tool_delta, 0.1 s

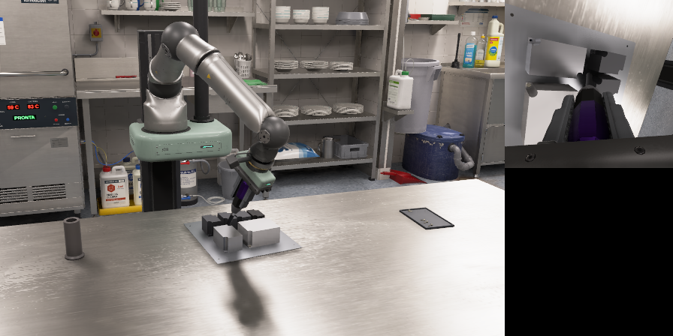R -26 463 1267, -35 87 35, -59 -50 64, 31. Base. Camera 595, 0 29 96, 100 -2 0

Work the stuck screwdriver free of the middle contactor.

R499500500499499500470 B500500500
